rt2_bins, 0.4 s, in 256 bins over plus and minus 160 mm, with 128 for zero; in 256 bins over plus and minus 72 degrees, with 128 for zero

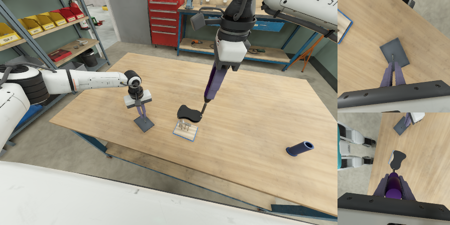R 466 -79 323, 1 -1 -100, 100 -1 1, 37. L 518 237 37, 0 0 -100, -57 82 0, 9. Base. Head 10 52. Camera 144 13 587, 61 11 -79, 17 -98 0

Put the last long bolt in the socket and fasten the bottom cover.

0 128 128 128 128 128 128 202 123 125 124 128 128 128 236 128 128 128 128 128
